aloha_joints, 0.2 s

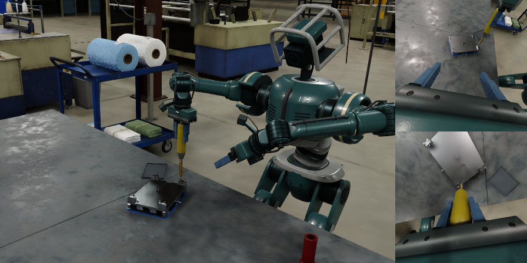R joints 94 66 -80 116 -82 102 50, 393 -289 241, 0 -1 -100, 1 -100 1, 34. L joints -66 142 64 89 155 -49 -65, 513 48 296, 1 -78 -63, -100 -2 0, 90. Torso joints 356. Base. Camera 1440 791 816, -68 -65 -34, -70 72 3
[-1.147, 2.477, 1.123, 1.550, 2.701, -0.860, -1.134, 0.82, 1.642, 1.149, -1.391, 2.028, -1.435, 1.778, 0.881, 0.31, 0.356, 0.000, 0.000, 0.000]

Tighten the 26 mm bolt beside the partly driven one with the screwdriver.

[-1.147, 2.476, 1.123, 1.551, 2.701, -0.860, -1.134, 0.82, 1.644, 1.142, -1.388, 2.044, -1.429, 1.780, 0.904, 0.00, 0.357, 0.000, 0.000, 0.000]
